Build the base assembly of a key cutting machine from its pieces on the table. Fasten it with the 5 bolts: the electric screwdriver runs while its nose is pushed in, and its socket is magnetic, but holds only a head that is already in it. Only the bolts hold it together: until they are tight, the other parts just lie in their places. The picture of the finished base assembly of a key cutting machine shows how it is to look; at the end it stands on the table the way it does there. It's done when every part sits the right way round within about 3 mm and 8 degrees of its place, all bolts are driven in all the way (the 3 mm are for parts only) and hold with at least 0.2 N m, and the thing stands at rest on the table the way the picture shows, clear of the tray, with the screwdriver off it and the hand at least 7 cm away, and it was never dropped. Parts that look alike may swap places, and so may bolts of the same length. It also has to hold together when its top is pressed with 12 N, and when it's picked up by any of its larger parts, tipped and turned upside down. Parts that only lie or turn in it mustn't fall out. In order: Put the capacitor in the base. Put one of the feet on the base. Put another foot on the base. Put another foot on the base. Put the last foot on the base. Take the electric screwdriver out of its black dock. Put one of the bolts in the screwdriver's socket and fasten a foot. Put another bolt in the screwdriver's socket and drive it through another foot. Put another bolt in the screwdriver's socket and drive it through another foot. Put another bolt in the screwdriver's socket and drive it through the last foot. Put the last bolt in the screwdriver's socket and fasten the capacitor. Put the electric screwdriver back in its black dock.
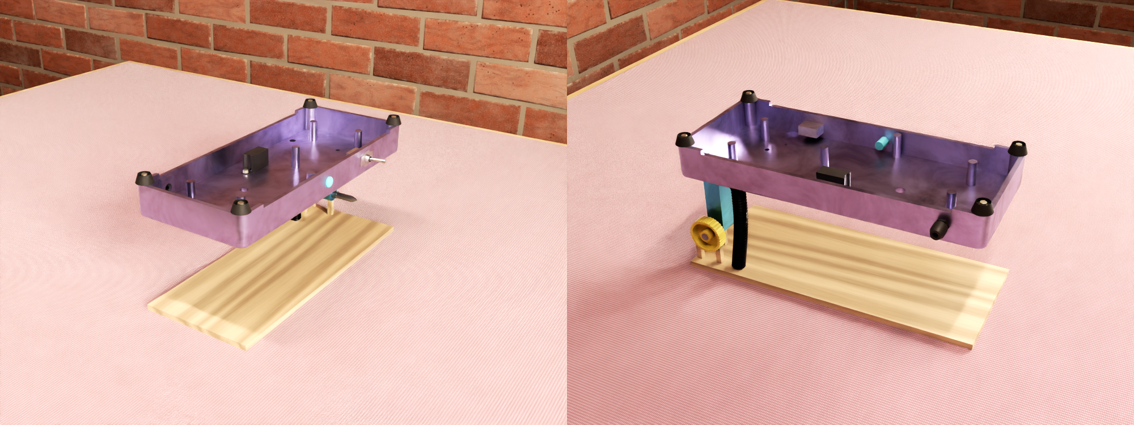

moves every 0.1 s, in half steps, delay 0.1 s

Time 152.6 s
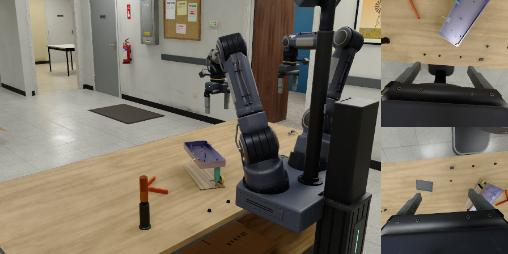C516 R622586703500600500427500431110e657522632 L534600656501600500572499569110e538525577

B500430500
B500431500
B500434500
B500435500
B499440500
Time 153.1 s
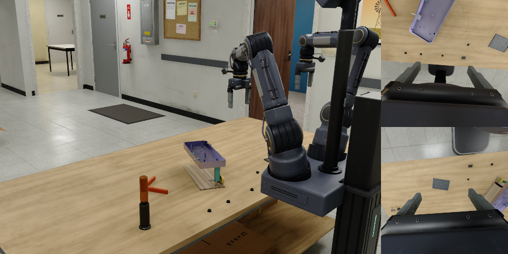C516 R646586726500600500428500431110e684522658 L559600680501600500572500569110e565525603

B499445500
B500451500
B500459499
B500467499
B500475500
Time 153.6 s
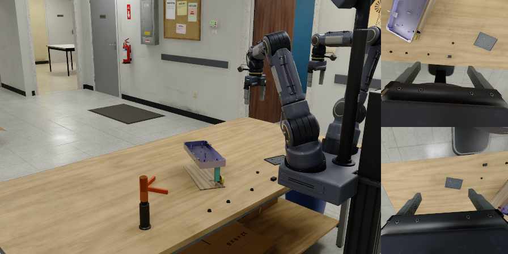C516 R668586747500600500427500431110e705522677 L581600701501600500573500569110e585525623

B500485500
hold
hold
hold
hold
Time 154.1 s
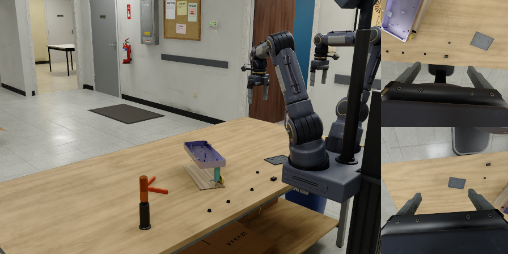C516 R672586750500600500427500431110e711522682 L584599704501600500573499569110e591525627

hold
hold
hold
hold
hold
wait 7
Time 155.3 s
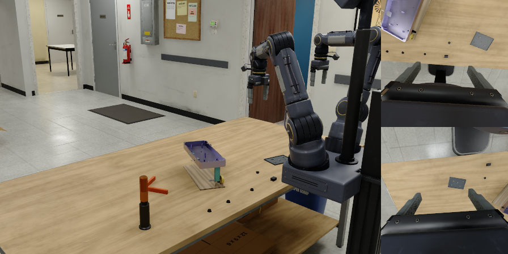C516 R672586751500600500427500431110e710522682 L585600704501600500573500569110e591525628

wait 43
L502502497
L506516494496500495500
L511536490490500489500
L517558484484498483500
L523576481481498481493
L523582481480498479500
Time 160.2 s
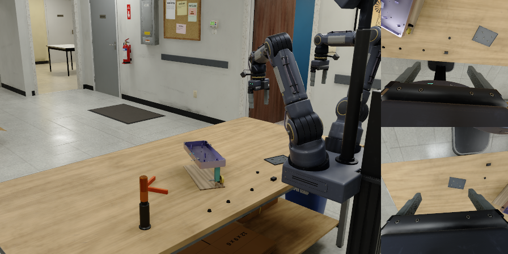C516 R672586750500600500427500431110e710522682 L587607703508599493572499569110e589528632

L526586481479498477481
L526586481479498477500
L526586481479500477464
L524584480479500477500
L524582480479498477471
